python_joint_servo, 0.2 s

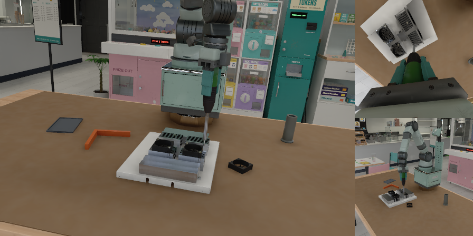R joints 2 26 24 121 -18 37 -34, 376 94 232, 0 -1 -100, -93 36 0, 37. Camera 1210 152 428, -93 -17 -33, -20 98 7
arm.servo_j([0.033, 0.446, 0.428, 2.119, -0.313, 0.638, -0.591])
arm.gripper.move(0.037)

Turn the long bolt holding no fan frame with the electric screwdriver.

arm.servo_j([0.038, 0.445, 0.431, 2.121, -0.308, 0.634, -0.596])
arm.gripper.move(0.000)
